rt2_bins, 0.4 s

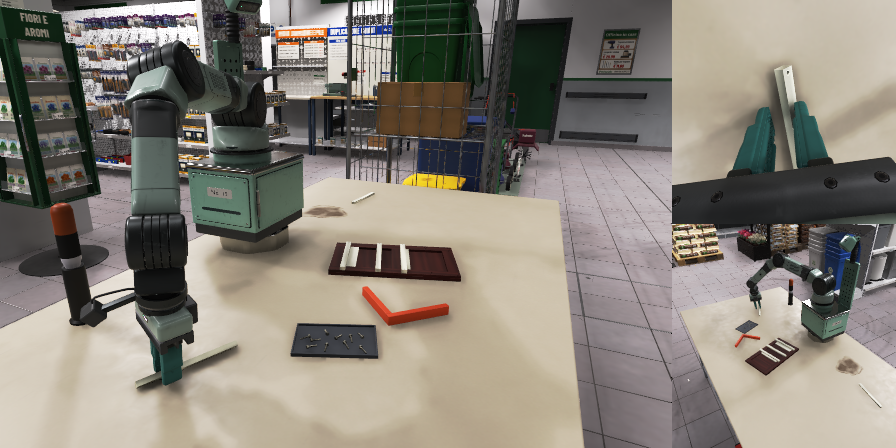R 227 -565 20, -14 6 -99, -90 40 16, 22. Camera 701 -980 450, -39 86 -32, 91 41 0

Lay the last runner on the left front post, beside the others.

0 129 127 132 117 105 128 195
